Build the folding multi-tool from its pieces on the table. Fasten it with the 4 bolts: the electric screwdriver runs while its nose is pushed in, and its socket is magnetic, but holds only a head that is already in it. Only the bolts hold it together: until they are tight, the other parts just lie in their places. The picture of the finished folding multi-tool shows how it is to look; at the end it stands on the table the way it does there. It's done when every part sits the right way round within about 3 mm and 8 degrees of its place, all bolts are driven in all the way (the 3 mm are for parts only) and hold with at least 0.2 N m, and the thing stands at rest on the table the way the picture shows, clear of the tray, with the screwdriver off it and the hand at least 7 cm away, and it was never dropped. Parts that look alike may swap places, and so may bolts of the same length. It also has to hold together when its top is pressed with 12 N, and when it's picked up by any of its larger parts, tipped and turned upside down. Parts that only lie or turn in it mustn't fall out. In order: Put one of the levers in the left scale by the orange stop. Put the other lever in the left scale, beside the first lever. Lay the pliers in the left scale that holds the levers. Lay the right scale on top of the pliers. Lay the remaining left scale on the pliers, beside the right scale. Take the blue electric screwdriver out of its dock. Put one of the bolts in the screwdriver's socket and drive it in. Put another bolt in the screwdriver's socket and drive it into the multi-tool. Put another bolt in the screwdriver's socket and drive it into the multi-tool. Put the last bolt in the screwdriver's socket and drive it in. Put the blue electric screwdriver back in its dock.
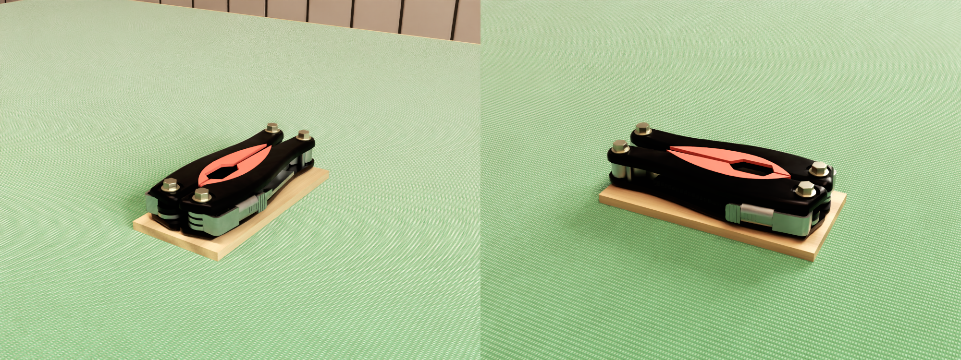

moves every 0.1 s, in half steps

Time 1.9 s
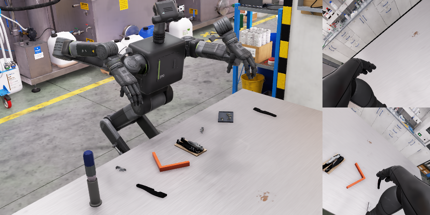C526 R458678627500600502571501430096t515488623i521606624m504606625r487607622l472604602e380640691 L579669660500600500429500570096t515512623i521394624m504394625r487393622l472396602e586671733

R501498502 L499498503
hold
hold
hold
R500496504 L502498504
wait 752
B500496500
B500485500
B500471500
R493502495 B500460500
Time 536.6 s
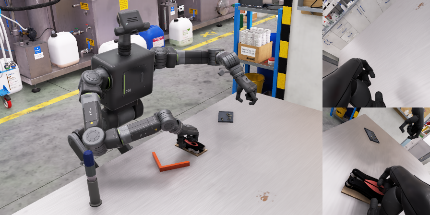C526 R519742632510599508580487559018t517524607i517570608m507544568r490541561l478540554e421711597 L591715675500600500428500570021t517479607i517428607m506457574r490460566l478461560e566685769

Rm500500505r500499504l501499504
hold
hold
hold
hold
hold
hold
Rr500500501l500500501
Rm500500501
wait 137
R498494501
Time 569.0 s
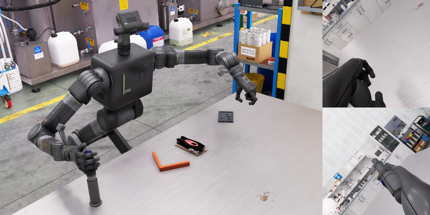C526 R436694550599487493491481402000t563598579i523582606m505588613r486587610l467578595e351726640 L591715675500600500428500570021t517479607i517428607m506457574r490460566l478461560e566685769

Rt502498501l501486495
Rt501498501r500494496
Rl501497499
Ri499488494m500487493r501486491
Rt499500500i500493495m500493495r501493495l501495496
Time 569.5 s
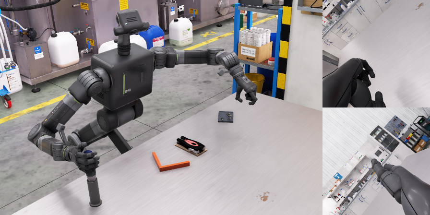C526 R436694550599487493491481402000t565596580i523575602m505578608r487572602l468569591e351726640 L591715675500600500428500570021t517479607i517428607m506457574r490460566l478461560e566685769

Rt498501500i500494496m500493495r501494496l501495496
Rt496502500i500495497m500495497r500495497l500495496
Rt495502499i500494497m500494496l500496498
Rt495502499i500494496m500493496r500494496l500496498
R499498503500502500500t495502499i500495496m500494496r500495496l501496498 L499498503
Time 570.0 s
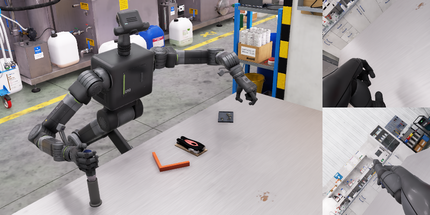C526 R436694550599487494491480402000t558598579i523567597m505569602r487564597l469564588e351726640 L591715674500600500428500570021t517479607i517428607m506457574r490460566l478461560e566685769

Rt496502499i500496497m500495497
Ri500497498
Rt498501499i500497498m500497498r500498498
Ri500496496m500496496r501496496l500496498
Rt499500500m500496496
Rm500497497l500498498
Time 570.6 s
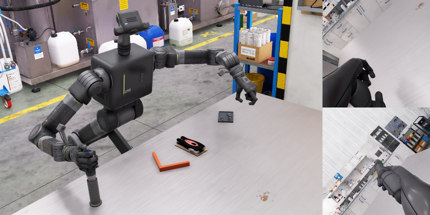C526 R437694550599487493491480402000t555600578i523561592m505562596r488559591l469562587e352727639 L591715674500600500428500570021t517479607i517428607m506457574r490460566l478461560e566685769

Ri499497497m500497497r500498498l500498498
R499500503m500497497r500498498
Rm500497497r500498498
R501500502i500498497m500497497r500498498
R502500499i500498497m500498497r500498498
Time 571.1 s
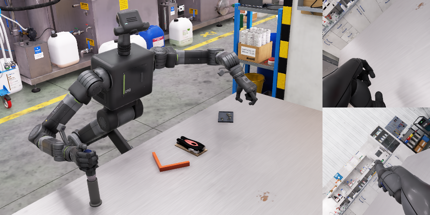C526 R437694549599487493491480403000t554600578i522559590m505558592r488556589l469561586e352726639 L591715675500600500428500570021t517479607i517428607m506457574r490460566l478461560e566685769

R504500498m500498497r500498498
R504500498i500498497m500498497r500498497
R504500500i501498497m500498497l500499499
R504500498m500498497r500498497
R504500498i500498497m500498497l500499499
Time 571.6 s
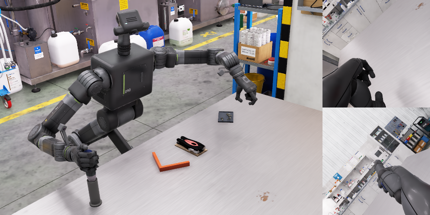C526 R438694549599487493490480402000t554600578i523557588m505555588r488553586l469560585e352726638 L591715675500600500428500570021t517479607i517428607m506457574r490460566l478461560e566685769

Ri500498497m500498497r500498497
Rm500498497l501499499
Ri500498497m500498497r500498497
Rm500498497l500499499
Ri499498497m500498497l500499499
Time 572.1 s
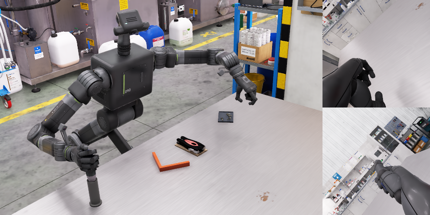C526 R438694548599488492490480402000t554600578i523555586m505553586r488551584l470559584e351725637 L591715675500600500428500570021t517479607i517428607m506457574r490460566l478461560e566685769

Rm500498497r500498497
Rm500498497l500499499
Ri500498497m500498497
Rm500498497l500499499
Rr500498497l500499499
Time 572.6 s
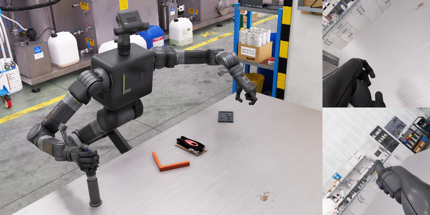C526 R438694548599488493490480402000t554600578i522553585m505551585r488550583l470557583e351725637 L591715675500600500428500570021t517479607i517428607m506457574r490460566l478461560e566685769

Ri500498497m500498496
Rl500499499
hold
Ri500498497r500499497
Rl500499499
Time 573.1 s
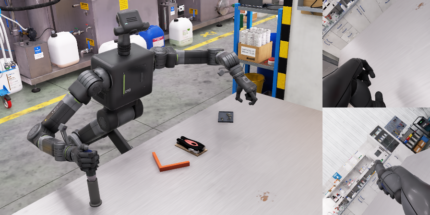C526 R438694548599488493490480402000t554600578i522552585m505550584r488548583l470556582e351725637 L591715675500600500428500570021t517479607i517428607m506457574r490460566l478461560e566685769

Rm500499496
Rr500499497
hold
Ri500498497m500499496l501499499
Rr500499497
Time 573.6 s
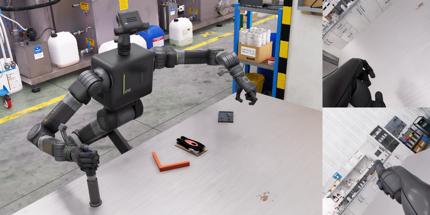C526 R438694548599488493491480402000t554600578i522552584m505549584r488548582l470556582e351725637 L591715675500600500428500570021t517479607i517428607m506457574r490460566l478461560e566685769

hold
Rm500499496r500499497l500499499
hold
Rr500499497
Rm500499496l500499499
Ri500498497
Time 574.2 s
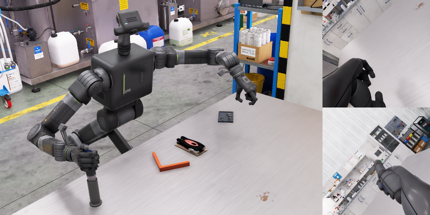C526 R438694548599488493491480402000t554600578i522551584m505548583r488547582l470555582e351725637 L591715675500600500428500570021t517479607i517428607m506457574r490460566l478461560e566685769

Rr500499497
Rm500499496l500499499
hold
Rr500499497
Rm500499496l500499499
hold
Ri500498497r500499497
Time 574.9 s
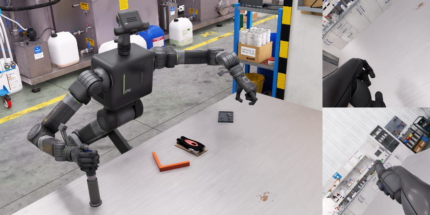C526 R438694548599488493491480402000t554600578i522550584m505548583r488547582l470554582e351725637 L591715675500600500428500570021t517479607i517428607m506457574r490460566l478461560e566685769

Rm500499496
hold
Rr500499497
R499498503502500499500m500499496
R500494500504500500500i500499496l500499499
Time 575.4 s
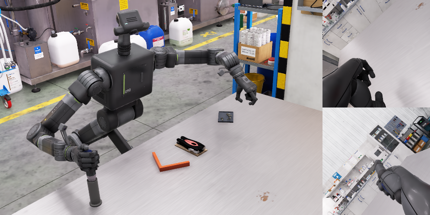C526 R438694548599489493491481402000t554600578i522549583m505547583r488546581l470554582e351724637 L591715675500600500428500570021t517479607i517428607m506457574r490460566l478461560e566685769

R501488497504500500500
R498474496504500500500i500499497m500499496r500499497
R499454494504502503500i500499497m500499496
R500438496504500503500r500499497l501499499
R499428498i500499497m500499496
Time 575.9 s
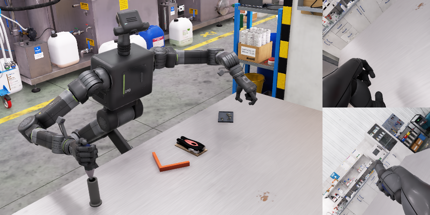C526 R438685546599490492491485402000t554600578i522548582m505546582r488545581l470553581e345712632 L591715674500600500428500570021t517479607i517428607m506457574r490460566l478461560e566685769

R498420501501500502500i500499497r500499496
R498416505m500499496l500499499
R501418506i500499497
R502428504m500499496r500499496
R503444501i500499496m500499495l500499499
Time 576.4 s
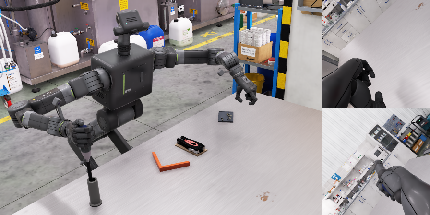C526 R438667546599490492491485401000t554600578i522547582m505544581r489543580l471552581e339690628 L591715675500600500428500570021t517479607i517428607m506457574r490460566l478461560e566685769

R503458501
R501474502i500499497
Ri500499497r500499497l500499499
hold
hold
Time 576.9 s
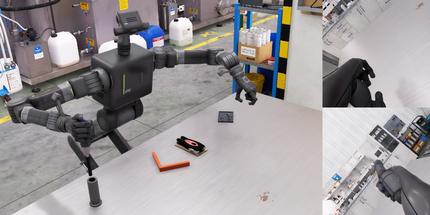C526 R438663546599490492491485402000t554600578i522546581m505543580r489542579l471551580e339685627 L591715675500600500428500570021t517479607i517428607m506457574r490460566l478461560e566685769

Rm500500496l500499499
R499496503499500503500
Rr500500497
Rm500500496
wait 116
B498500500
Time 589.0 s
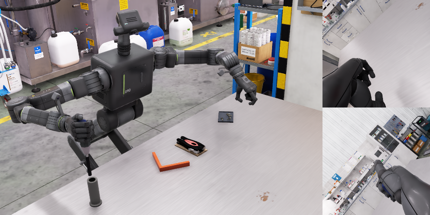C526 R438663546599490492491485402000t554600578i522545581m505543580r489542579l471551580e339685627 L591715674500600500428500570021t517479607i517428607m506457574r490460566l478461560e566685769

B488500500
B472499501
B457499501
B450499501
B450499500
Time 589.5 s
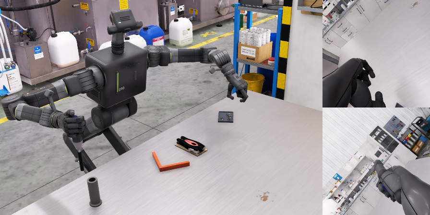C526 R427662557599490492491485402000t554600578i522545581m505543580r489542579l471551580e328685638 L580714686500600500428501570021t517479607i517428607m506457574r490460566l478461560e554685780

B460499501
B475499500
hold
hold
hold
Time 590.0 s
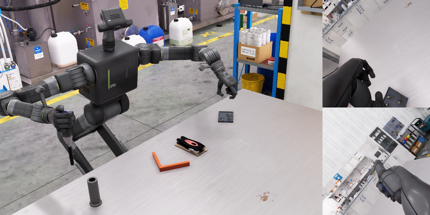C526 R419663564599490492491485402000t554600578i522545581m505543580r489542579l471551580e320684645 L571715693500600500428500570021t517479607i517428607m506457574r490460566l478461560e546686787

hold
hold
hold
hold
hold
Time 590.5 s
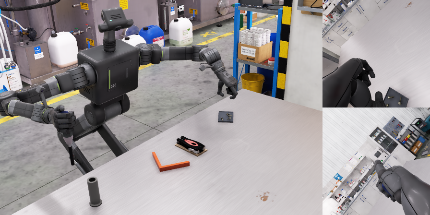C526 R419663564599490492491485402000t554600578i522545581m505543580r489542579l471551580e320685645 L571715693500600500428500570021t517479607i517428607m506457574r490460566l478461560e546685787

hold
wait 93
Lt500499499
L502502508500498500500t501493499i501506500
L502508514499494498500t500492500i500505500
L506522526499486498500t500497499i500503499r500500499l501500499
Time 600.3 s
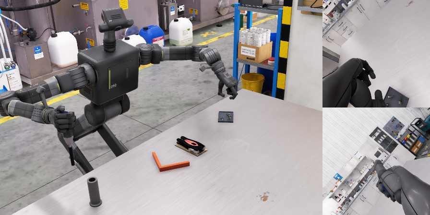C526 R419663564599490492491485402000t554600578i522545581m505543580r489542579l471551580e320685645 L572715694501600500427501568014t517474606i517432607m506457574r490460566l478461560e546686788

L509536538496480497500t500496498i501504498m500500497r500500497l501500497
L513554549496472497500t500493497i501507497
L513568560496468497500t501493498m500500497r500500497l501500497
L513578560498466496500t501494499i501506499m500500497r500500497l501500497
L514582553497466495500t501495499i501505499m500500497r500500497
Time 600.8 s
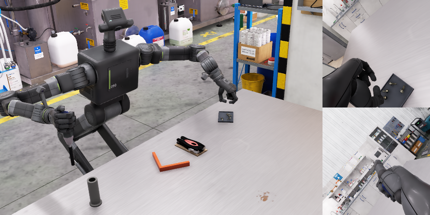C526 R419663564599490492491485402000t554600578i522545581m505543580r489542579l471551580e320685645 L575730706504600498413504549003t518466604i518439605m506457570r490460562l480461556e542689798

L515574540497470495500m500500497r500500497l500500498
R501496502 L512562530498476496500t500496499i500504499m500500497r500500497l500500498
L508542521499484498500t499506503i499496503m500500506r500500504l500500503
L503526512r500500505l500500504
Li499495503
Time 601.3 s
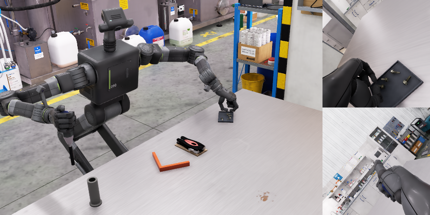C526 R419662564599490492491485402000t554600578i522545581m505543580r489542579l471551580e320684645 L578744713507600497406507532002t518466605i518440606m507457572r490460563l479461556e540692801

L501502502r500499503l500500502
Lr500500502l500500502
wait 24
L499500503
L501504502
L501510502
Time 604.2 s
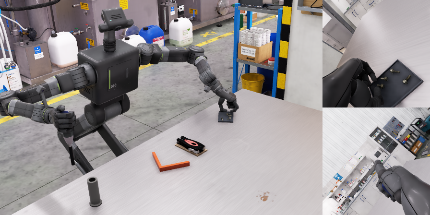C526 R419663564599490492491485402000t554600578i522545581m505543580r489542579l471551580e320684645 L578745713507600498406507533006t517468606i518438607m506457574r490460566l479461559e540692801

L503514501
L502514499
L502510499
hold
hold
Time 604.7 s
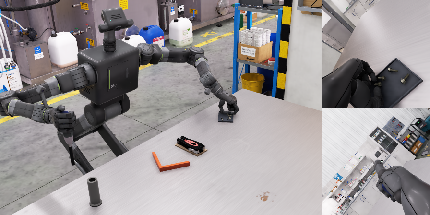C526 R419663564599490492491485402000t554600578i522545581m505543580r489542579l471551580e320684645 L578748712507600498406507533006t517468606i518438607m506457574r490460566l479461559e540694801

hold
L501500502
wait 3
L501502502
Lt500497500i500502500
Lt500498499i500502499m500500499r500499499l500500499
Lt500497499i500502499m500500497r500500497l500500498
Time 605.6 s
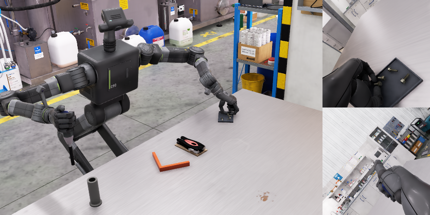C526 R419663564599490492491485402000t554600578i522545581m505543580r489542579l471551580e320684645 L578748712507600498406507533003t517466606i518440607m506457573r490460566l479461559e540694800

Li500502499l500500497
Lm500500497r500500497
Lt500499500m500500497r500500497l500500498
Lt500499500i500501500m500500497r500500497l500499498
L501500502i500501500m500500497r500499498l500499498
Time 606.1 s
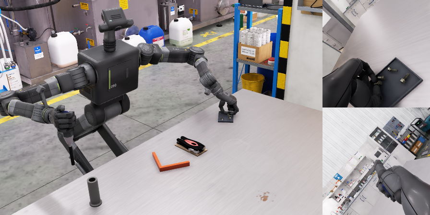C526 R419663564599490492491485402000t554600578i522545581m505543580r489542579l471551580e320684645 L578748712507600498406507533000t517465605i518441606m507457568r490460561l479460555e540694800

L501502502t500499500m500499498r500499498
L501504502t500499500i500501500m500499498l500499499
L499506503r499499499
Lt500499500i500501501
L499506503
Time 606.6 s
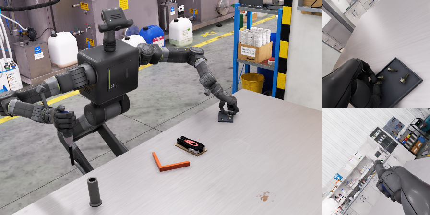C526 R419663564599490492491485402000t554600578i522545581m505543580r489542579l471551580e320684645 L578748712507600497406508533000t517463605i519443606m507456566r490459559l479459554e540694801

Lt500499500i500501501
hold
Lt500499500
hold
Lt500499500i500501501
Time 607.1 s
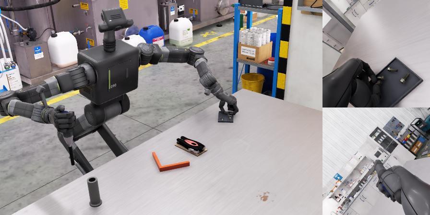C526 R419663564599490492491485402000t554600578i522545581m505543580r489542579l471551580e320684645 L578748712507600497406508533000t518462605i519444606m507456566r490459559l478459554e540694801

hold
R501498502
Lt500499499i500501500
hold
Lt500499500
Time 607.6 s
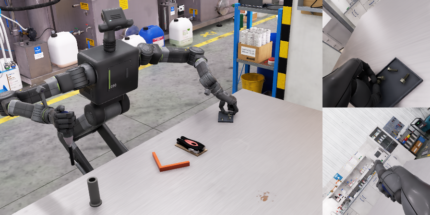C526 R419663564599490492491485402000t554600578i522545581m505543580r489542579l471551580e320685645 L578749712507600497406508533000t518461605i519445606m507456566r490459559l478459554e540694801

hold
hold
Lt500499500
hold
hold
